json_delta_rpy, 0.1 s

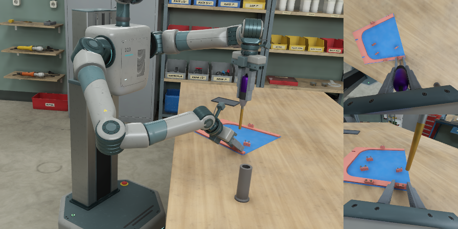R 654 12 25, 25 75 -61, 95 -31 0, 39. L 661 10 239, 0 1 -100, 95 -31 0, 34. Base. Camera 1167 -1331 632, -50 80 -33, 84 54 6

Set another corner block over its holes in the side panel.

{"right": {"position": {"x": -0.4, "y": -0.3, "z": 1.3}}, "left": {"position": {"x": -0.2, "y": 2.5, "z": 0.0}, "grip": 0.00}}
